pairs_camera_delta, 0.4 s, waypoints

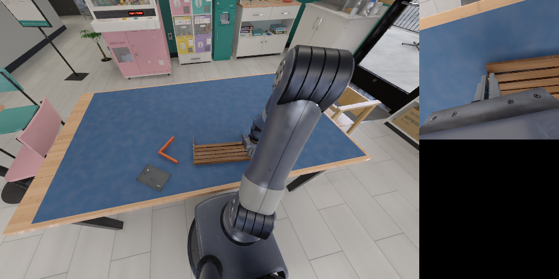R 220 70 755, 0 61 80, -96 21 -16, 6. Base. Camera 687, 0 -60 -80

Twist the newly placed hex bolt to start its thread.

position x=+0 y=+0 z=+0 rotation rx=+0.0 ry=+10.7 rz=+14.1 grip=+15 | base forward=+0 left=+0 turn_left=+0.0
